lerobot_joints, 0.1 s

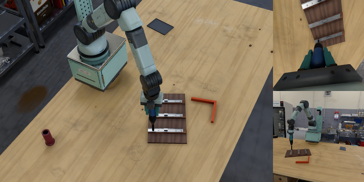R joints 12 37 -10 110 11 34 40, 429 -189 175, 0 0 -100, 94 35 0, 36. Camera 917 -1001 1465, -37 53 -77, 86 51 -6
{"j1.pos": 12.4, "j2.pos": 37.4, "j3.pos": -10.2, "j4.pos": 109.9, "j5.pos": 11.3, "j6.pos": 33.9, "j7.pos": 39.7, "grip.pos": 38}

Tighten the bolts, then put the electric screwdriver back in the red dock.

{"j1.pos": 12.4, "j2.pos": 37.6, "j3.pos": -10.2, "j4.pos": 110.1, "j5.pos": 11.3, "j6.pos": 33.2, "j7.pos": 39.7, "grip.pos": 28}
